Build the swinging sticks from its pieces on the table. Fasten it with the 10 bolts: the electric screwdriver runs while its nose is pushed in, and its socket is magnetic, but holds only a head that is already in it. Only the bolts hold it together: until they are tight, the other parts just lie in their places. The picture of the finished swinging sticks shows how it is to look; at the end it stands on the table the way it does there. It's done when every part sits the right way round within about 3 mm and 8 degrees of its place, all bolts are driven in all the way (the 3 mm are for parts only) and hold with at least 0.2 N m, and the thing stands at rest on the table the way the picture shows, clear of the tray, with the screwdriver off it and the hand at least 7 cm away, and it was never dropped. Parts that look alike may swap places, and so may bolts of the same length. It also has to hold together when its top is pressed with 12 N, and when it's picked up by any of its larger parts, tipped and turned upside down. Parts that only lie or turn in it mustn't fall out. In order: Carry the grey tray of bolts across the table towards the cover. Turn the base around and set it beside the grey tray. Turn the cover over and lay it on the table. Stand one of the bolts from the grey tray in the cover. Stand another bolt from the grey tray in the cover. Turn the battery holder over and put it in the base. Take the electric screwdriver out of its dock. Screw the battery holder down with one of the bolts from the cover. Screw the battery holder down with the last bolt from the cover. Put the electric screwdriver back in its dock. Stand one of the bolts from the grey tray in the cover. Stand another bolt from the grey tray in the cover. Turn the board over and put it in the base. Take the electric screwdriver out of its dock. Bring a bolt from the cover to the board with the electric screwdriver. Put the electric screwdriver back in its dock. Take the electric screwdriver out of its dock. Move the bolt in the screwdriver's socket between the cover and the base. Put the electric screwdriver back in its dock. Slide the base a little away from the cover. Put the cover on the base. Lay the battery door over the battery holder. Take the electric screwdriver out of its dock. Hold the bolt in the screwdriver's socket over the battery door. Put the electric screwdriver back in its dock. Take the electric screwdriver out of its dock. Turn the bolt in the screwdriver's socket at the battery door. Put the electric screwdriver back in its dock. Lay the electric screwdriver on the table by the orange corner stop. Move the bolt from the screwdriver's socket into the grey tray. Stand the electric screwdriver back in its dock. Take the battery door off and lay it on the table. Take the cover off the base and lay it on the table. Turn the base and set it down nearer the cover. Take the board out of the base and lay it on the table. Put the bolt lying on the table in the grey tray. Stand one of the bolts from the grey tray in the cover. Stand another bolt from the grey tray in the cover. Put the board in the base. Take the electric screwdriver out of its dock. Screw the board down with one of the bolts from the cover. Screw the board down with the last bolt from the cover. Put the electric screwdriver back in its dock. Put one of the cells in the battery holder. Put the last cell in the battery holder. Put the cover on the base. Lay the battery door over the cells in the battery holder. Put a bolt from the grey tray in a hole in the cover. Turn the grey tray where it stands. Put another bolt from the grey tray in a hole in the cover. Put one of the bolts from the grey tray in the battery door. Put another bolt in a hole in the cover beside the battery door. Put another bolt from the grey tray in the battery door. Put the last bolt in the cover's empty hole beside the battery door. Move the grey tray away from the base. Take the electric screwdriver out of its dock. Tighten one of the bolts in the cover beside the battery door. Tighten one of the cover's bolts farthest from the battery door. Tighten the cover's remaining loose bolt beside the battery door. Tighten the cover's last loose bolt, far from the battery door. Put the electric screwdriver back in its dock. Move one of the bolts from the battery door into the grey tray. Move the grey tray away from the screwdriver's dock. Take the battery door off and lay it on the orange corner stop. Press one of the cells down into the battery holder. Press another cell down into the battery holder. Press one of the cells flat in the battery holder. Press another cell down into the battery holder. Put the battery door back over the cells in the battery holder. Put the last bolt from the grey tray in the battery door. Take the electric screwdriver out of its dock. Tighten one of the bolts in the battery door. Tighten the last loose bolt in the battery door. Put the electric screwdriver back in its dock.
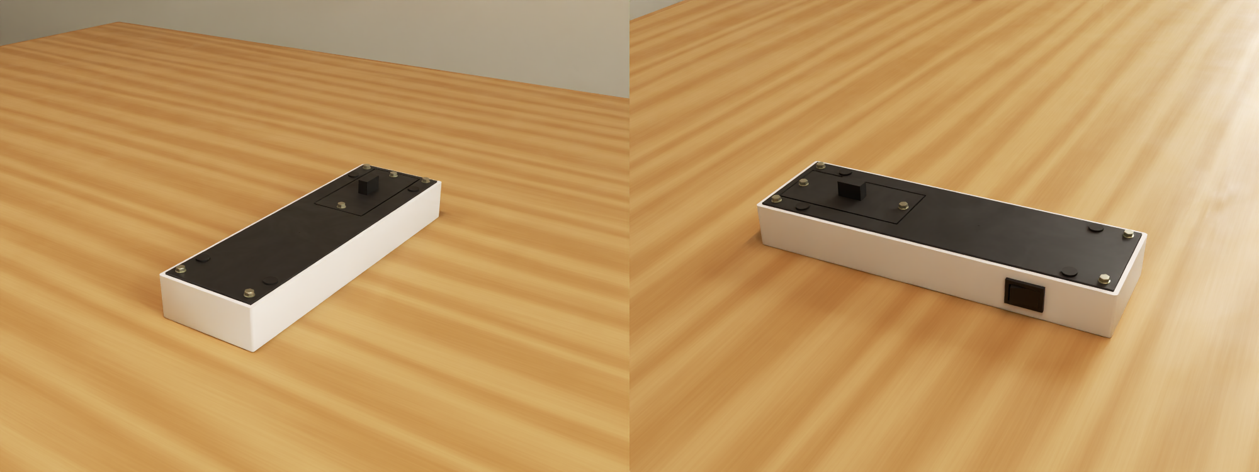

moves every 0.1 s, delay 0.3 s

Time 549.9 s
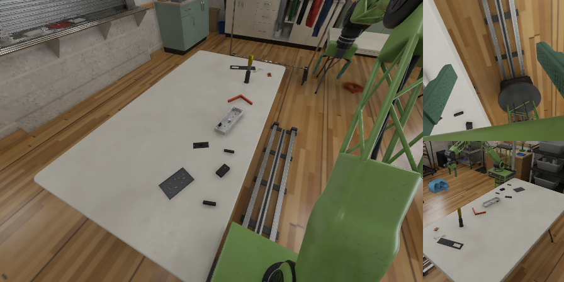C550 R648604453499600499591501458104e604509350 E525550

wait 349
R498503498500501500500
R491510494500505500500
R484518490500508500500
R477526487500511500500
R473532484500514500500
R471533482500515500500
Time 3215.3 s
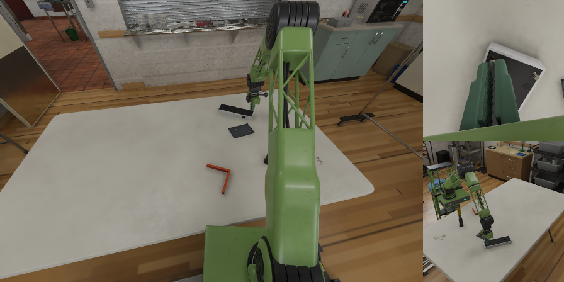C548 R572678487511599510524507403006e558531400 E502548

R500500500
hold
hold
hold
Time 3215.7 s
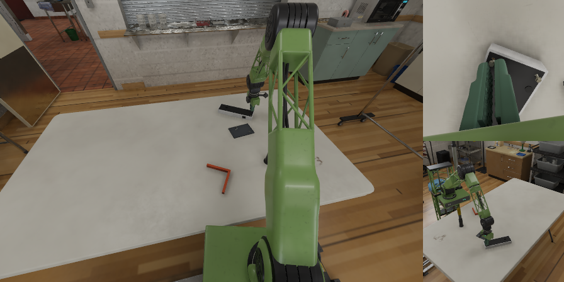C548 R572679487511599510524507403006e559532401 E502548

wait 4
R500502500
hold
R501501500
hold
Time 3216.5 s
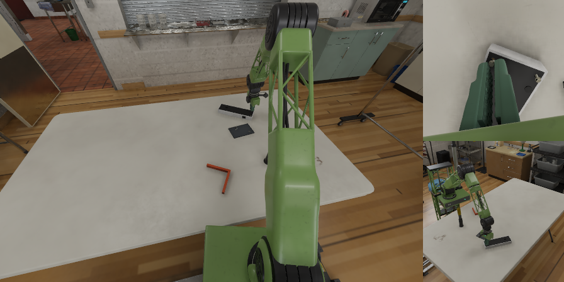C548 R572679487511599510524507403006e559532401 E502548

R500500500
hold
hold
hold
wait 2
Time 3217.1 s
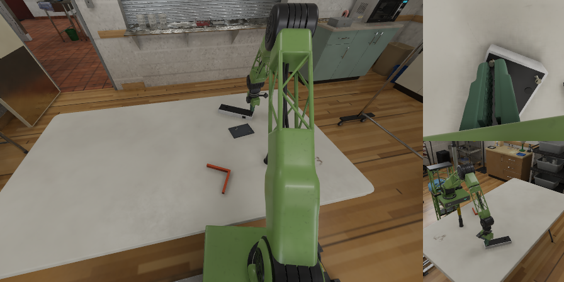C548 R572679487511599510524507403006e559532401 E502548

hold
hold
R500499500
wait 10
R500502500
R500504500
hold
R500501499
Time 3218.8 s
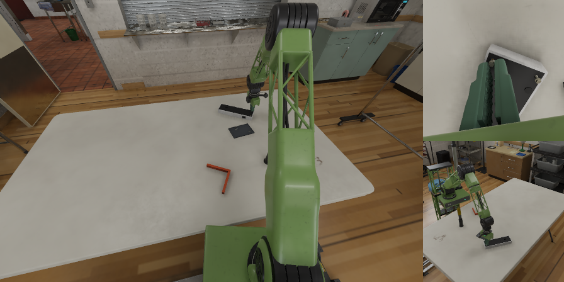C548 R572679487511599510524507403006e559532401 E502548

hold
R500500500
hold
hold
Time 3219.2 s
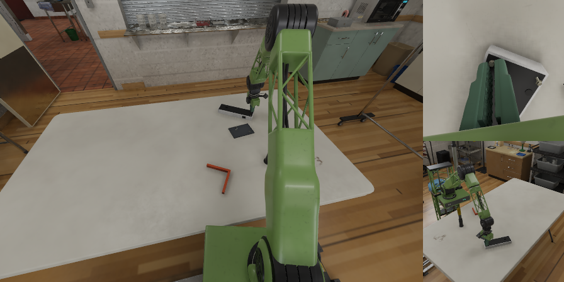C548 R572680487511599510524507403006e559533401 E502548

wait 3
R500501501
R500503501
hold
hold
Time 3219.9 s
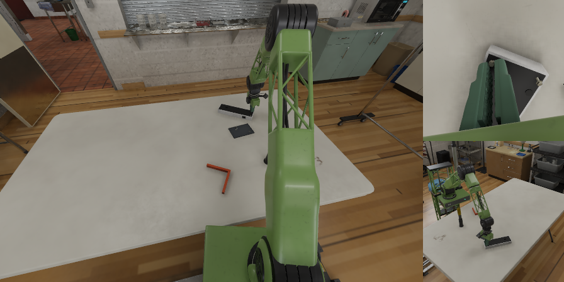C548 R572680487511599510524507403006e559533401 E502548

hold
hold
hold
hold
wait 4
